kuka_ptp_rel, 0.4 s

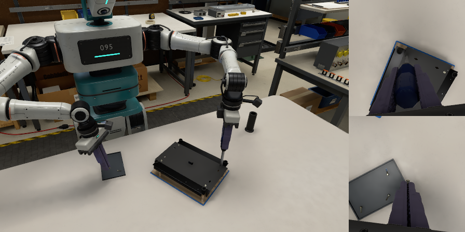R joints 77 43 -101 121 -115 68 36, 379 -108 77, 12 17 -98, 73 -68 -2, 2. L joints 88 48 -90 77 -91 87 -91, 547 326 179, 1 0 -100, 86 -51 1, 29. Torso joints 391. Base. Camera 1091 -165 782, -74 37 -57, 43 90 2

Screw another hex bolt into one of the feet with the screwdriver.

R: PTP_REL {A1 -1.67, A2 8.18, A3 0.24, A4 2.89, A5 -3.17, A6 -13.08, A7 -14.92}
R: GRIP(0.1)
L: PTP_REL {A1 -0.07, A2 -0.17, A3 -0.01, A4 -0.19, A5 -0.03, A6 -0.06, A7 -0.02}
L: GRIP(0.0)
